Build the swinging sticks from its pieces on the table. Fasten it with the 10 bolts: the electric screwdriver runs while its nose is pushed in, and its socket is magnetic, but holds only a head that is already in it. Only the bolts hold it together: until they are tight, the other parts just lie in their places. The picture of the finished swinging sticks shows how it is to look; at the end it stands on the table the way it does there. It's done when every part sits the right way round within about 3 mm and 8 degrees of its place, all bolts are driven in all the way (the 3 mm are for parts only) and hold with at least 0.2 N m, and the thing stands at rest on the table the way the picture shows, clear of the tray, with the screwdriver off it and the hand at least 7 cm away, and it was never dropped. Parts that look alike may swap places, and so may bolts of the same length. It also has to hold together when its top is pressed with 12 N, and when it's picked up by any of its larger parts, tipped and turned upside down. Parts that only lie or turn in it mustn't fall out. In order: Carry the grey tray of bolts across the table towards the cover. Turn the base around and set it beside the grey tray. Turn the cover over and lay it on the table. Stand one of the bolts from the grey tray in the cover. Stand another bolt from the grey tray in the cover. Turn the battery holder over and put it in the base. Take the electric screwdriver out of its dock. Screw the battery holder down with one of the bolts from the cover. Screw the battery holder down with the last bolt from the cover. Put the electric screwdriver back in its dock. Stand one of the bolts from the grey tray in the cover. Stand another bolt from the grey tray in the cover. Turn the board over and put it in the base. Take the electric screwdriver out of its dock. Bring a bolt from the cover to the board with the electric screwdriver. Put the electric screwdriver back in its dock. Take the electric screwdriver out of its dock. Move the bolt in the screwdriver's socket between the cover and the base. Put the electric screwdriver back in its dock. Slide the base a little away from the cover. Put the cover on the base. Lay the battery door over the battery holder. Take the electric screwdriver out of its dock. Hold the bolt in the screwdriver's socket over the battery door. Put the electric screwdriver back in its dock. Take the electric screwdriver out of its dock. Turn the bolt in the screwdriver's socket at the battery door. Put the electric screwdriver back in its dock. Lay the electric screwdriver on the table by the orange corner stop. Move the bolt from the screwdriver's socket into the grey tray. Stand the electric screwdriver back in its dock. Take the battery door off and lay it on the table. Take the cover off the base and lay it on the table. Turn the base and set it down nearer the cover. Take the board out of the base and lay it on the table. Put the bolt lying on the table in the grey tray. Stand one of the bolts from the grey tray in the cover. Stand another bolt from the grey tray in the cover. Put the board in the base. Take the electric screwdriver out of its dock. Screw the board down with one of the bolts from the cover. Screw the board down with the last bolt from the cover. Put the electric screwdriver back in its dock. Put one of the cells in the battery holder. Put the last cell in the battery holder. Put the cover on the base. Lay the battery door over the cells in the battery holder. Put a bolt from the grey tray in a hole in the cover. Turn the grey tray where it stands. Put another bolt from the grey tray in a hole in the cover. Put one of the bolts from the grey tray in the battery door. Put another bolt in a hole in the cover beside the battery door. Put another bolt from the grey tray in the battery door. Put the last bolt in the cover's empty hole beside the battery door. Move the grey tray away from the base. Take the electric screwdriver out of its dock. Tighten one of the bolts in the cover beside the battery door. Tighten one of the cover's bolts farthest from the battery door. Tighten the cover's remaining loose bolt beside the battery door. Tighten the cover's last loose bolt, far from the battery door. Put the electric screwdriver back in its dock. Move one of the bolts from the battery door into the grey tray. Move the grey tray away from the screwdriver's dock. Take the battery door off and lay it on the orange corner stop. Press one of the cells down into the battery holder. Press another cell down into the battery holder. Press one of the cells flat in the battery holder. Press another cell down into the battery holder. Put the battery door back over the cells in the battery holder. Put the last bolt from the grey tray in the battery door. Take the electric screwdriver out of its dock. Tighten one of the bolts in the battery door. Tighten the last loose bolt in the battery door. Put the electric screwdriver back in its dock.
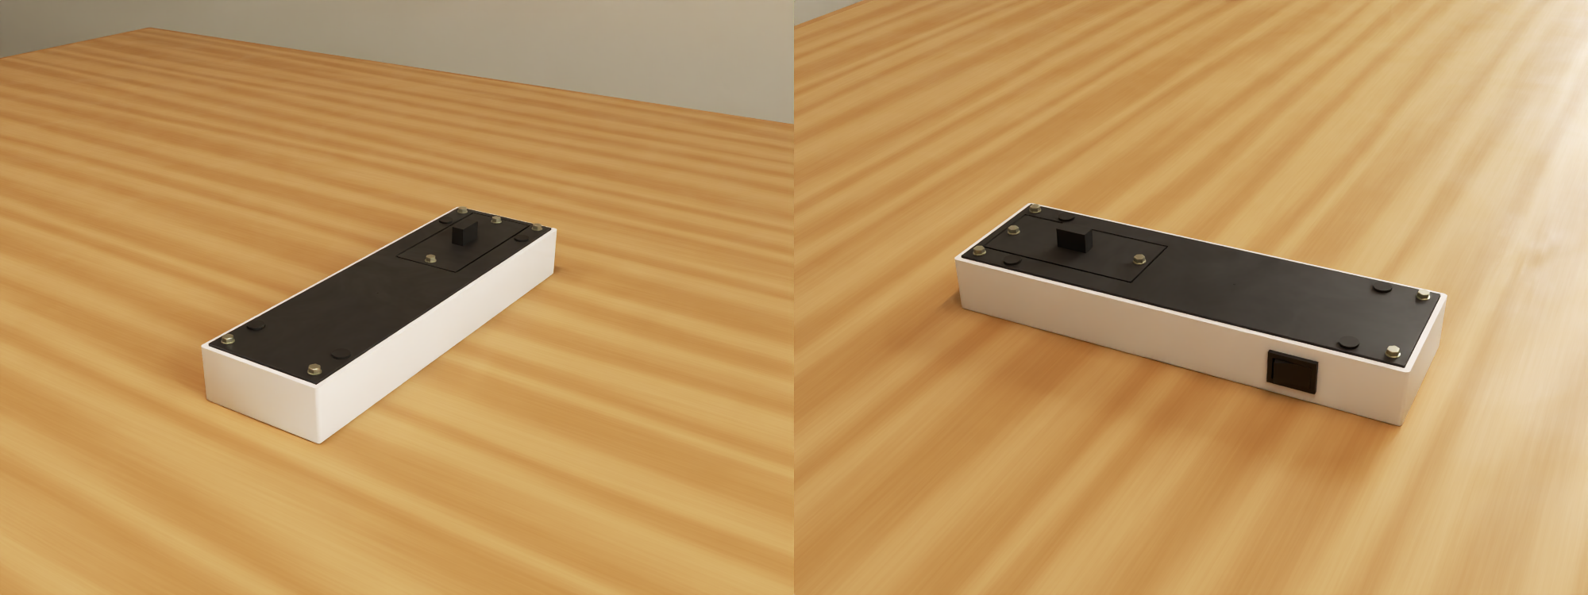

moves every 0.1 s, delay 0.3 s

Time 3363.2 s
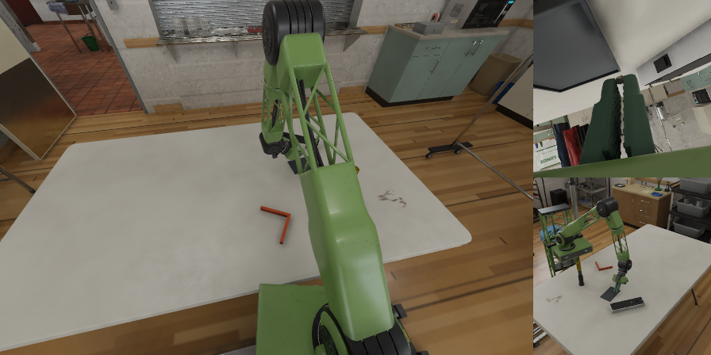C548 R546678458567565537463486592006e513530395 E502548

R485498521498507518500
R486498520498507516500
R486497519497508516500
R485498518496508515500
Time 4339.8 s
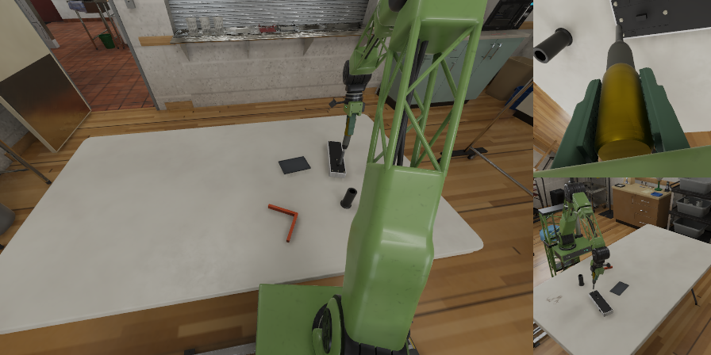C548 R590634436510595469511530595034e569500369 E502548

R496484456507499500500
R496482456507499499500
R497484456506498499500
R498485455506498500500
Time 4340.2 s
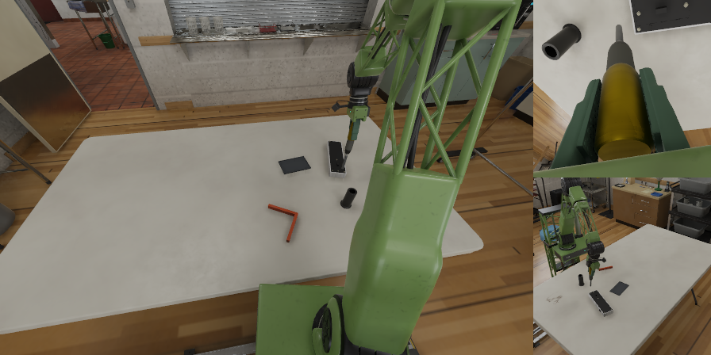C548 R590631423511597477509522597034e568490356 E502548

R499486455506498500500
R499485457506498499500
R499486460506499499500
R499488463506499500500
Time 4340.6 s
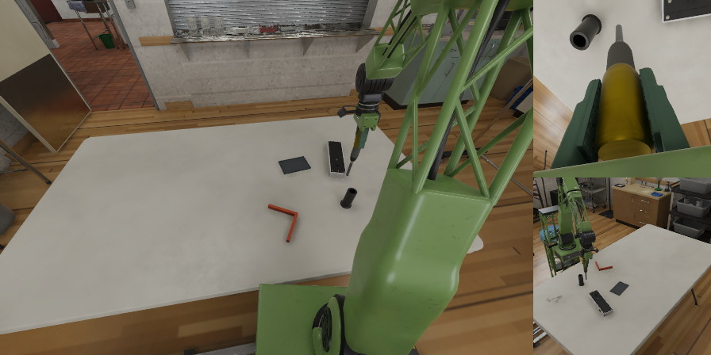C548 R589625403512599488507511599034e565478334 E502548

R500491472504499500500
R501494483502499499500
R501497492
R500497496
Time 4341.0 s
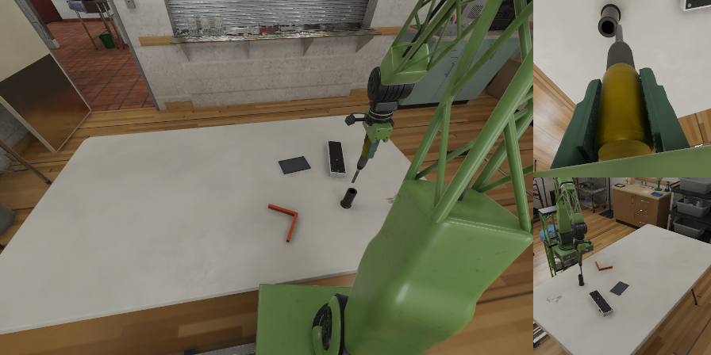C548 R588619385513599498505501600034e562469312 E502548

R500498499
hold
hold
R500499500501500500500
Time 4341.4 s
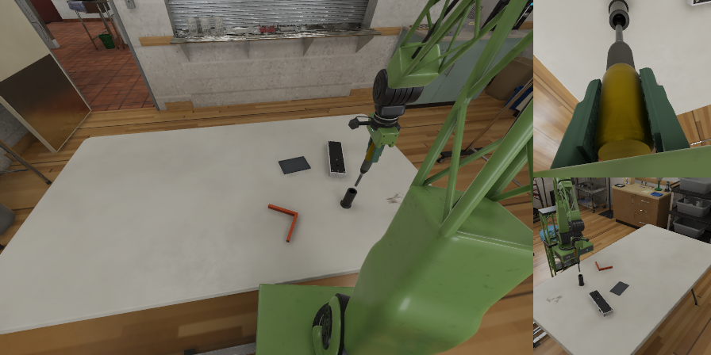C548 R589618380514599500504499600034e561467306 E502548

hold
hold
hold
hold
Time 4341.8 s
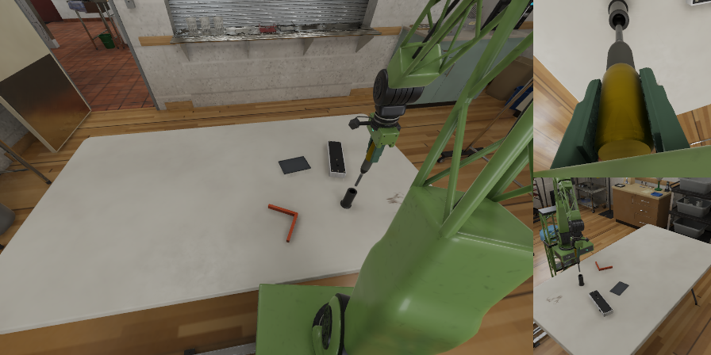C548 R589618380514599501504498600034e561467306 E502548

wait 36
R499505501
R498514502
R498523502
R499528500
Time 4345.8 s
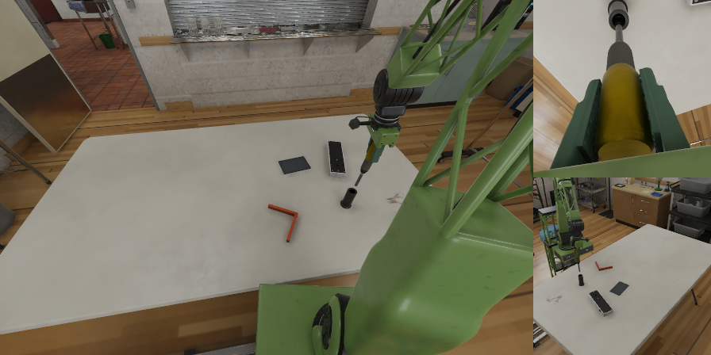C548 R589618380514599501504498600034e561467306 E502548

R500531499500500501500
R500531499
R501530499
R501530500
